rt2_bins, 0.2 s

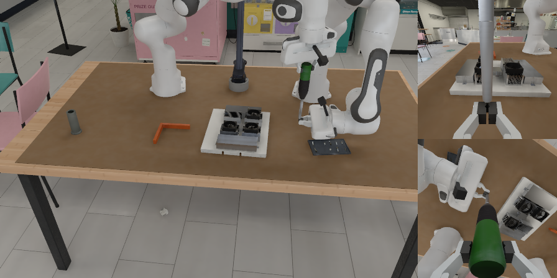R 450 270 331, 1 0 -100, 43 -90 0, 37. L 448 279 104, -1 -100 0, -100 1 0, 2. Camera 1746 107 939, -80 -12 -59, -13 99 -3

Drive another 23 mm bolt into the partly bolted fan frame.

0 128 128 126 128 128 130 168 128 128 128 128 128 128 239
